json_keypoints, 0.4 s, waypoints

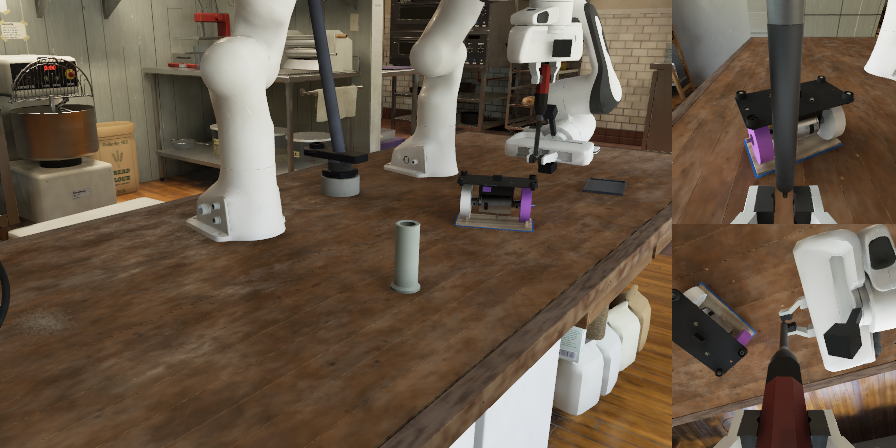R 440 171 300, 0 1 -100, 31 95 0, 27. L 440 182 117, 0 -98 -17, -100 0 0, 11. Camera 974 -1153 396, -62 72 -30, 76 65 0
{"right": {"points": [440.7, 169.7, 420.1, 432.8, 148.2, 300.0, 447.6, 192.8, 300.2]}, "left": {"points": [439.5, 300.6, 138.4, 424.5, 182.3, 117.5, 455.5, 182.5, 117.5]}}

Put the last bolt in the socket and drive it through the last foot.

{"right": {"points": [440.8, 169.8, 422.0, 437.3, 161.3, 301.9, 443.6, 180.3, 302.0]}, "left": {"points": [438.7, 302.9, 139.2, 423.8, 184.7, 118.4, 454.8, 184.8, 118.4]}}
